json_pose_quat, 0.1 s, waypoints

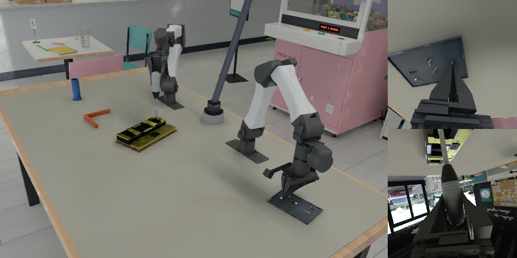R 248 -108 199, 61 62 -49, -71 70 0, 37. L 172 601 15, 0 0 -100, -29 -96 0, 2. Camera 965 1171 723, -52 -72 -45, -82 58 3
{"right": {"position": [0.248, -0.108, 0.199], "rotation": [0.466, -0.333, 0.796, 0.197], "gripper": 0.037}, "left": {"position": [0.172, 0.601, 0.015], "rotation": [0.001, 0.989, -0.149, 0.000], "gripper": 0.002}}

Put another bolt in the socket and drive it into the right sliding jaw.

{"right": {"position": [0.248, -0.109, 0.200], "rotation": [0.462, -0.336, 0.797, 0.195], "gripper": 0.027}, "left": {"position": [0.172, 0.600, 0.015], "gripper": 0.000}}
